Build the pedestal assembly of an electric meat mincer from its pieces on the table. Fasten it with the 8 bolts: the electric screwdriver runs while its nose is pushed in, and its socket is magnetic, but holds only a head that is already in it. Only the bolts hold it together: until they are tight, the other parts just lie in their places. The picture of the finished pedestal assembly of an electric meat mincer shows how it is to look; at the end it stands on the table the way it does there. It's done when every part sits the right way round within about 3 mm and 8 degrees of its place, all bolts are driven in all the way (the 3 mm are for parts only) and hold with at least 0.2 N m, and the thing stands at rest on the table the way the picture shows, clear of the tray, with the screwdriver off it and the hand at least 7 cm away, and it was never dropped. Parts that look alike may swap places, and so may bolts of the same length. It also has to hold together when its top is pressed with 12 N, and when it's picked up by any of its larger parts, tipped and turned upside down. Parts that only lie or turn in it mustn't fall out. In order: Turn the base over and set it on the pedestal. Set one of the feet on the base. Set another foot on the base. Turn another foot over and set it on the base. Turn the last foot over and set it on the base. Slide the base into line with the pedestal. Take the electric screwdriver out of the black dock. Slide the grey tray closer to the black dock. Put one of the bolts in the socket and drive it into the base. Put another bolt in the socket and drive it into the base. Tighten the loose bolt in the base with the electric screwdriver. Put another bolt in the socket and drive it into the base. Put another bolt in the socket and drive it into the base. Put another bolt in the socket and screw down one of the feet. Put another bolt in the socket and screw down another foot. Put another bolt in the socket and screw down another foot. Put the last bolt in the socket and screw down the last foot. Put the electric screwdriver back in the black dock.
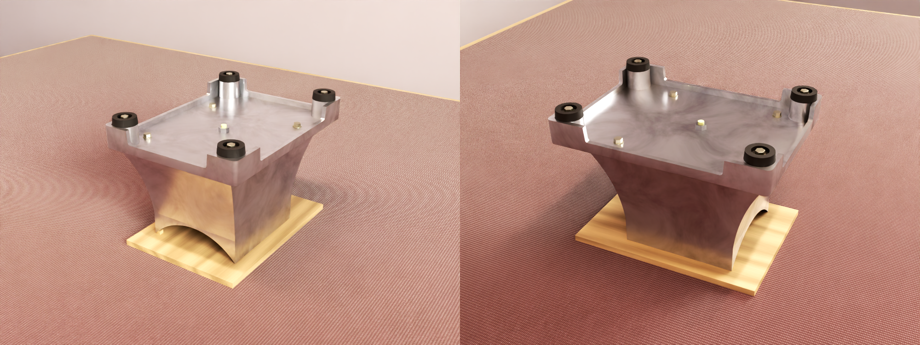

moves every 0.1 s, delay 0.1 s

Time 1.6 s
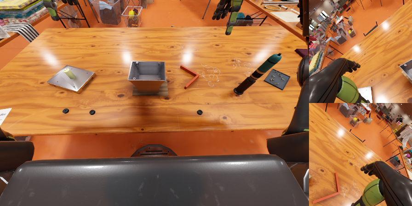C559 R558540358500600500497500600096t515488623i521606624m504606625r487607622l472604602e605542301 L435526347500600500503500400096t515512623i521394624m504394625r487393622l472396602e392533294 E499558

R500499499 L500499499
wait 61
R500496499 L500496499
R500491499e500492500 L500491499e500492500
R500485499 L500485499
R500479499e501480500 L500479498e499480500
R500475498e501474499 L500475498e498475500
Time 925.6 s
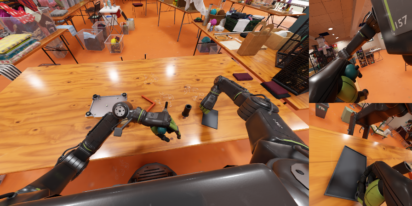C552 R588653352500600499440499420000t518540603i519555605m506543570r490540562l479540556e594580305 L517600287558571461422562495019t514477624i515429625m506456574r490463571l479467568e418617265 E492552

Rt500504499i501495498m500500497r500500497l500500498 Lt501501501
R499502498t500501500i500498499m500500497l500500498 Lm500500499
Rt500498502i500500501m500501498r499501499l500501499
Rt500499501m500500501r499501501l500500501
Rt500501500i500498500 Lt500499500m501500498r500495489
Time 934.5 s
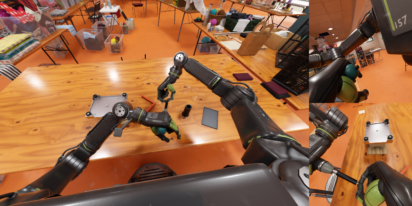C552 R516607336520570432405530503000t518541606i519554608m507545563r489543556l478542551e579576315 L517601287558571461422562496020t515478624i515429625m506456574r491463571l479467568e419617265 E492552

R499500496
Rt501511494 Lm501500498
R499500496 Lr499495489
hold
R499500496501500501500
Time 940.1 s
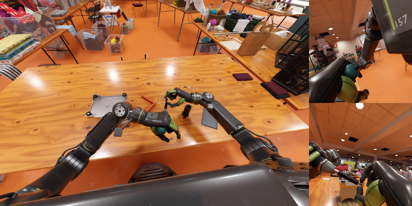C552 R514607336414544474449423538003t517534606i518561608m507544565r490542558l478541552e599607275 L516601287558571461422562495020t515477625i515429625m506456574r490463571l479467568e418617265 E492552

R502503511i500499500m499500505r500500504l501499505
R501503511m499499504r500500504 Lt499500499
R501502508m500500502r500500502l501499503
R500500503m500500502r500500502
Rl500500501
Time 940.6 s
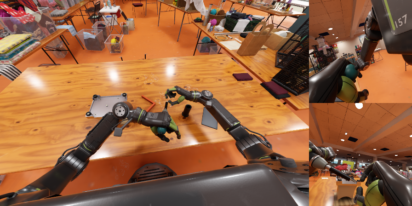C552 R515609342414544474449423538005t517533606i518562608m506544573r490541564l479539559e596608279 L516601287558571461422562495020t515478624i515429625m506456574r490463571l478467568e419617265 E492552

R499499499l500500501
Rr500499501 Lt500500501l501494485
hold
Lr500495489
Lt501499500m500501499
hold
hold
Lm500500498
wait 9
Lm500499498l500494485
hold
Lt499500500
hold
hold
hold
hold
hold
hold
Lt500500499m500500499
Ll501494484
Lt501499500r499495489
hold
hold
hold
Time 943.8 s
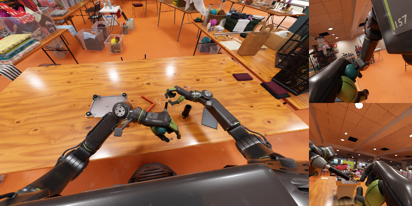C552 R515609342414544474449423538005t517533606i518562608m506544574r490540566l479539560e596608279 L516601287558571461422562495020t515477624i515429625m506456575r490463571l479467568e418617265 E492552

Lm500500498
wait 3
Lt500501500
hold
hold
Ll500494485
Lt500499500
hold
hold
Ll501494485
L497498500
L493495504499499500500
R499500500 L486492509496498500500r500495489
R500501506 L478488516493497500500
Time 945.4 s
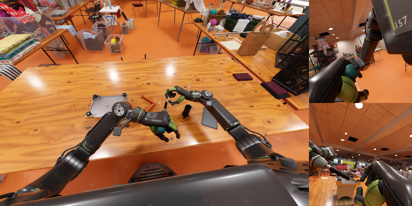C552 R515609342414544474449423538005t517533606i518562608m506544574r490540566l479539560e596608279 L516601287559571461422562495020t515478624i515429625m506456574r490463571l479467568e418617265 E492552

R496500511499500498500 L471485521490496499500
R485493512497501493500 L466482524488495498500
R473487511495502488500 L463481524487494499500
R466483510494503485500e501480525 L464480524488494499500
R462482510494504484500 L464480524487494499500
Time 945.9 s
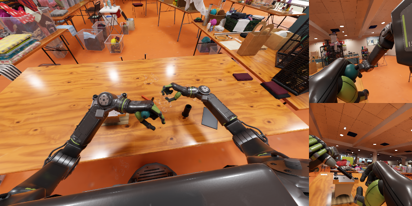C552 R509607347418551473442430542005t517533606i518562608m506544574r490540566l479539560e594605285 L500592299564560452424561475020t515478624i515429625m506456574r491463571l479467568e410613265 E492552

R459483509496506483500 L465480525487494499500
R456485509498507483500 L465480526487494499500
R454488509500508484500 L465481525487494499500m499500498
R453491511503509484500e479468535 L465481525487493499500t500499501
R452493512505510485500 L465480524487493499500
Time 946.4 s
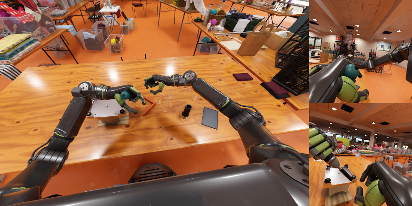C552 R487601353435572476429453553005t517533606i518562608m506544574r490540566l479539560e590591302 L481582313572545446431553451020t515478624i515429625m506456574r491463571l479467568e402607267 E492552

R451494513507510486500 L465480523487494498500e485484505
R451495513508510488500 L464481522487494498500t500499500
R452495514510509489500 L462481522487493499500m500500498
R452497514511509490500 L463481522488493500500
R451500514512508491500 L464481522488493499500t500499499
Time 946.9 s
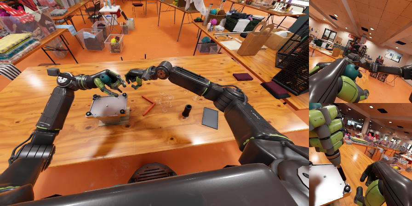C552 R462599361452588495429464560005t517533606i518562608m506544574r490540566l479539560e571578317 L462571326580527446440540431020t515478625i515429625m506456574r491463571l479467568e395599268 E492552

R453502514513507493500 L465481521487493499500m501499499
R456503513513507494500 L464481521487493499500
R461503510512506495500 L463483523487493499500
R469502507510505496500 L464485523487493499500m500500498
R479501504507503497500e473494497 L464484522487493500500r499495489
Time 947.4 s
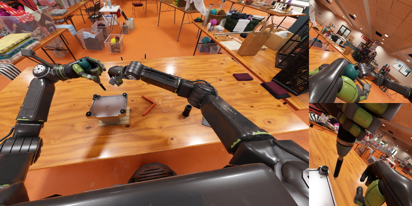C552 R438601370465592520431460561005t517533606i518562608m506544574r490540566l479539560e544575319 L442561339587511452451521415020t515477624i515429625m507456575r491463571l479467568e390590271 E492552

R488500502504502498500 L466486520488493500500l500494485
R496499501 L471493517490494499500
L479503512493496500500
L490513505497498501500
L498518500499499501500l501494485
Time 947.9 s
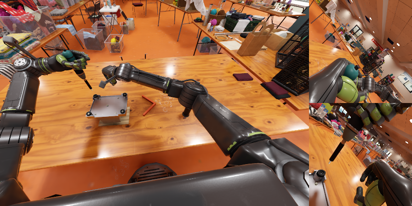C552 R432601372469591527432459560005t517533606i518562608m506544574r490540566l479539560e536574318 L425557349592500461461504408019t515477624i515429625m506456574r490463571l478467568e389581276 E492552

L502516498t500501500
L503510498
L503504498
hold
hold
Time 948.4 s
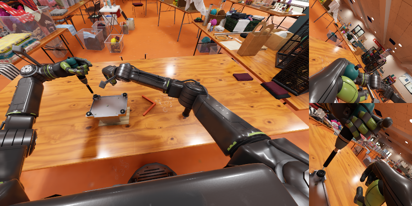C552 R432601372469591527432459560005t517533606i518562608m506544574r490540566l479539560e536574318 L424565350593499462462502407021t515478624i515429625m506456574r490463571l478467568e389584274 E492552

R501499499501500500500
hold
Lt500499500m499500498
hold
hold
Lm500500498
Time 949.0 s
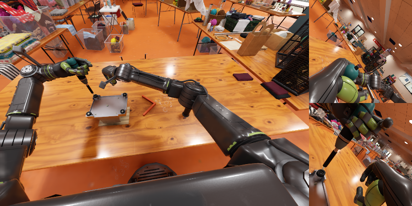C552 R432602372469591528432458560005t517533606i518562608m506544574r490540566l479539560e536574318 L424565350593500462462502407020t515478625i515429625m506456574r491463571l478467568e389584274 E492552

Lr500494489
Lt500500501
hold
hold
Lt500499500
hold
Lm501500498
hold
Lt500499499
hold
Lt500499499l500494485
Lr499495488
hold
Lm499500499
Ll501494485
hold
Lt500500501
Lm500500498
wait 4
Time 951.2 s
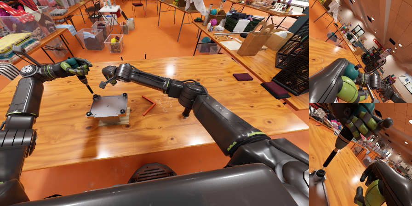C552 R432602372469591528432458560005t517533606i518562608m506544574r490540566l479539560e536574318 L424565350593500462462502407020t515478625i515429625m506456574r490463571l478467568e389584274 E492552

hold
Lm501500498
hold
Lt500500499
hold
Lr500494489
Lm500500498
hold
L502499499m499500498
L504502499e499498500
L505504498
L504505498t500500501
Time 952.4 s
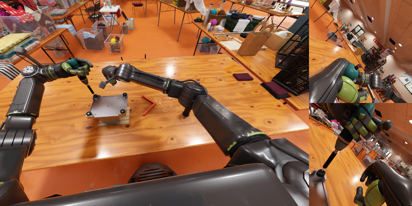C552 R432602372469591528432458560005t517533606i518562608m506544574r490540566l479539560e536574318 L424566350593500462462502407020t515478624i515429625m506457574r491463571l478467568e389584274 E492552

L503504498
L502501499
L501499499r499495489
L500499500l500494485
L500500500m500499499
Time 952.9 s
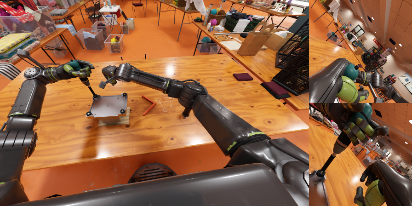C552 R432601372469591528432458560005t517533606i518562608m506544574r490540566l479539560e536574318 L425568350593500462462502407020t515478625i515429625m506457574r491463571l478467568e389585274 E492552

L501500499
hold
Lt500499499
Lm501500498
hold
Lt500499500l501494485
hold
Lm500500498
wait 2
Lm499500498r500495488
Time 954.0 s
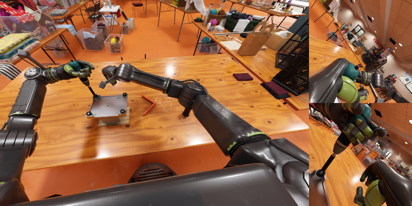C552 R432601372469591528432458560005t517533606i518562608m506544574r490540566l479539560e536574318 L424569350593500462462502407019t515477624i515429625m506456574r491463571l479467568e389584274 E492552

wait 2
L501499498t500500501
L501499497t500501501
L501500497
L501501498
L501502499
L501503499r499495489
L501504499t500499499m501500499
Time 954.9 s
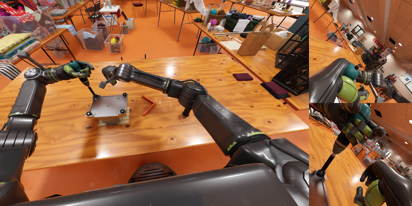C552 R432601372469591528432458560005t517533606i518562608m506544574r490540566l479539560e536574318 L424569350592500462462503408021t515479625i515429625m506456574r491463571l479467568e389585274 E492552

L501504499
L501503500t500498499
L502502501
L503501500
L504498498
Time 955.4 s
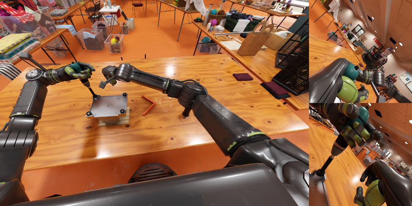C552 R432601372469591528432458560005t517533606i518562608m506544574r490540566l479539560e536574318 L424571350592500462462502408019t515477624i515429625m507456575r490463571l478467568e389585274 E492552

L504498496m499500498
R502498498 L502498495
L500498496t500500501
L499498497
L498498498t500501500l499492483
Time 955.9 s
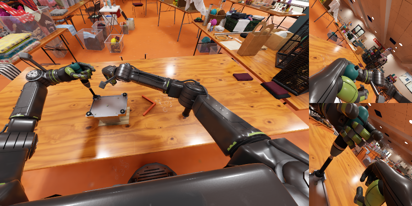C552 R432601372469591528432458560005t517533606i518562608m506544574r490540566l479539560e536574318 L425571349593500462462502407019t515477624i515429625m506456574r490463571l478467568e389586273 E492552

L497498499
L499498500
L501498502m500499498
L503499502
L504498501r500494489l500492483
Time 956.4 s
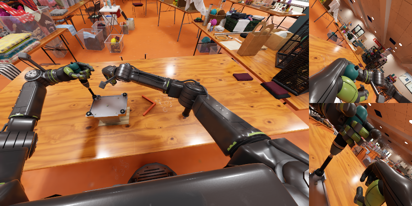C552 R432601372469591528432458560005t517533606i518562608m506544574r490540566l479539560e536574318 L424571350593500462462502407021t515478624i515429625m506456574r490463571l478467568e389585274 E492552

L505498500t501499500
L505498498
L504498496
L502498495m501500498
L500498496t500499501
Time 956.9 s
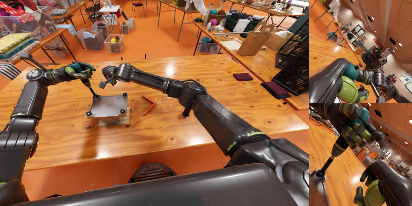C552 R432601372469591528432458560005t517533606i518562608m506544574r490540566l479539560e536574318 L425571350593500462462502407020t516478624i515429625m506456574r491463571l478467568e389586273 E492552

L499498498
L499498500
hold
L501500500m500500498
L501501499t499499499m499500498
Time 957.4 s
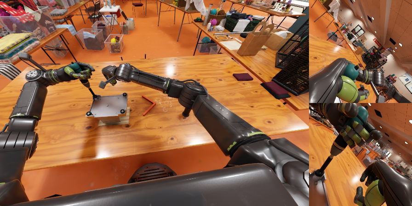C552 R432601372469591528432458560005t517533606i518562608m506544574r490540566l479539560e536574318 L424571350593500462462502407020t515478625i515429625m507456574r491463571l478467568e389586273 E492552

L501502499
L501502499
hold
L501502500r499495488
hold
L502502499
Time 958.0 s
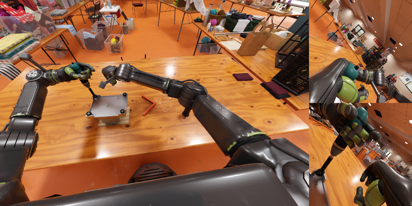C552 R432601372469591528432458560005t517533606i518562608m506544574r490540566l479539560e536574318 L424571350593500462462502407020t515477624i515429625m506456574r491463571l479467568e389586274 E492552

L502503499
Lm500500499
hold
L502503500
hold
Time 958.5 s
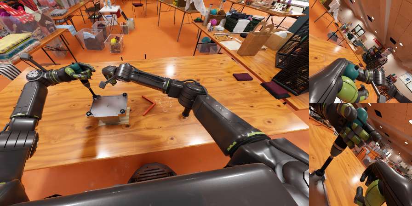C552 R432601372469591528432458560005t517533606i518562608m506544574r490540566l479539560e536574318 L424571350593501462462503407019t515477624i515429625m506456575r490463571l479467568e389586274 E492552

L501503500t500501500
hold
L501503499
Lm501500498
L500504499
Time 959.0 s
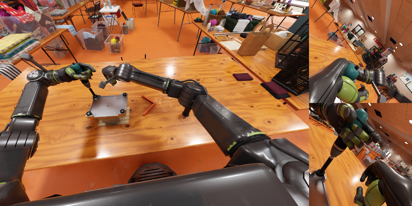C552 R432601372469591528432458560005t517533606i518562608m506544574r490540566l479539560e536574318 L424572350593501462462502407021t515478624i515429625m506456575r490463571l479467568e389586274 E492552

Lt501499500
Lm500500498
L501503500r499495489
hold
hold
